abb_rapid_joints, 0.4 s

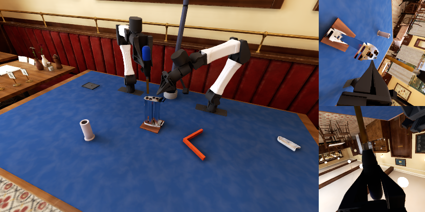R joints 43 -21 109 9 90 0, 357 -22 347, 72 68 -12, -68 73 1, 34. L joints 52 -21 127 20 85 -92, 317 19 197, 43 -68 -59, 33 -49 81, 0. Camera 900 226 560, -77 -26 -58, -35 94 4
T_ROB_R: MoveAbsJ [42.8,-20.6,108.6,9.2,89.6,0.5], vmax, fine, tool0;
T_ROB_R: g_MoveTo 33.8;
T_ROB_L: MoveAbsJ [52.0,-20.6,126.8,20.0,85.4,-92.3], vmax, fine, tool0;
T_ROB_L: g_MoveTo 0.0;

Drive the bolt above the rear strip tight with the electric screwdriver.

T_ROB_R: MoveAbsJ [41.5,-24.9,113.7,10.5,87.3,1.7], vmax, fine, tool0;
T_ROB_R: g_MoveTo 23.8;
T_ROB_L: MoveAbsJ [51.0,-24.6,126.9,17.5,83.6,-70.3], vmax, fine, tool0;
